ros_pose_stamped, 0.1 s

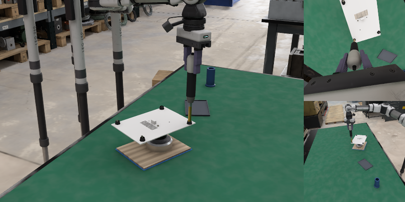R 735 -383 284, 2 -5 -100, -87 49 -4, 35. Base. Camera 1157 -1436 670, -43 81 -40, 88 47 -1
pose: {position: {x: 0.7354, y: -0.3833, z: 0.2843}, orientation: {x: 0.502, y: -0.864, z: 0.025, w: 0.005}}
gripper: {position: 0.0346}
base: {forward: 0.0000, left: 0.0000, turn_left: 0.000}

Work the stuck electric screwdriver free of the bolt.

pose: {position: {x: 0.7356, y: -0.3830, z: 0.2843}, orientation: {x: 0.502, y: -0.865, z: 0.024, w: 0.004}}
gripper: {position: 0.0246}
